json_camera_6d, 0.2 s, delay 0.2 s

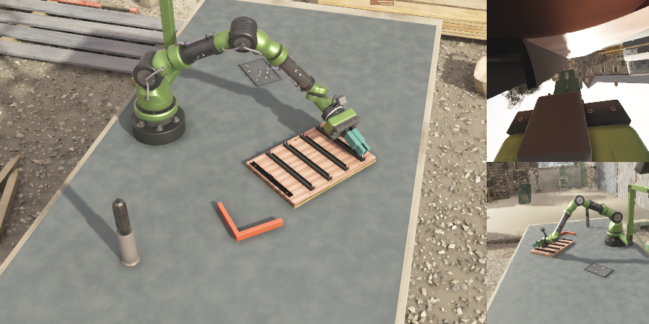R 341 -36 1767, 56 77 -30, 80 -41 44, 6. Camera 1203, -2 -75 -66
{"arm": {"position": [0.341, -0.036, 1.767], "rotation": [-0.218, 0.491, 0.843, 0.799, -0.406, 0.443], "gripper": 0.006}}

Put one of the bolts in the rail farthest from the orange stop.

{"arm": {"position": [0.342, -0.032, 1.772], "rotation": [-0.219, 0.491, 0.843, 0.800, -0.405, 0.443], "gripper": 0.005}}
